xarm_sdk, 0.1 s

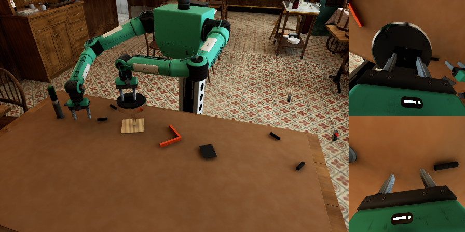R 674 -367 37, 0 0 -100, -63 78 0, 72. L 559 -78 198, 0 -1 -100, 56 -83 1, 55. Base. Camera 1391 671 864, -71 -39 -59, -48 88 0
right.set_servo_cartesian([673.7, -366.5, 37.2, 180.0, -0.2, -141.3])
right.set_gripper_position(558)
left.set_servo_cartesian([558.9, -78.2, 197.7, 179.7, 0.5, 34.3])
left.set_gripper_position(427)
base.move(0.0, 0.0, 0.0)

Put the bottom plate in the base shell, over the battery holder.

right.set_servo_cartesian([673.6, -366.3, 37.3, 180.0, -0.2, -141.3])
left.set_servo_cartesian([559.6, -75.4, 195.5, 180.2, 0.0, 34.3])
left.set_gripper_position(506)
base.move(-0.1, 0.1, 0.0)
